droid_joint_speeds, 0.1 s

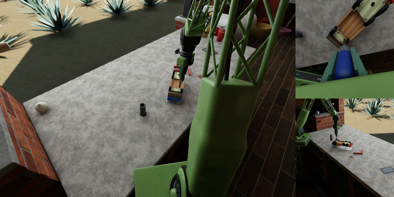R joints 12 24 123 -3 35 -47, 654 -129 214, -4 -2 -100, 61 -79 -1, 32. Torso joints 580. Base. Head -8 48. Camera 18 184 739, 66 -9 -74, -14 -99 0

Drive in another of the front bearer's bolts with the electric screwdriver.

[0.00, 0.02, 0.01, 0.00, -0.04, 0.00, 1.00, -0.001, 0.000, 0.000, 0.00, 0.00, 0.00]
